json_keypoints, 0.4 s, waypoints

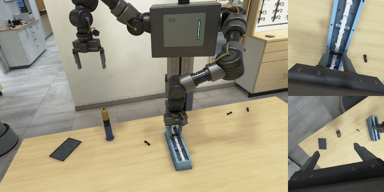R 388 -437 441, 0 0 -100, 1 100 0, 110. L 425 -45 73, 0 0 -100, 23 -97 0, 39. Base. Camera 1174 -75 744, -85 -13 -51, -12 99 -7
{"right": {"points": [388.3, -437.3, 560.6, 387.8, -502.3, 440.6, 388.8, -372.3, 440.6]}, "left": {"points": [425.0, -45.2, 193.3, 431.5, -73.8, 73.2, 418.0, -16.0, 73.3]}, "base": [0.0, 0.0, 0.000]}

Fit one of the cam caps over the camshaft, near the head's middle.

{"right": {"points": [388.3, -436.9, 560.8, 387.8, -501.9, 440.8, 388.7, -371.9, 440.8]}, "left": {"points": [424.5, -45.6, 190.3, 430.0, -69.6, 70.3, 418.7, -21.4, 70.4]}}
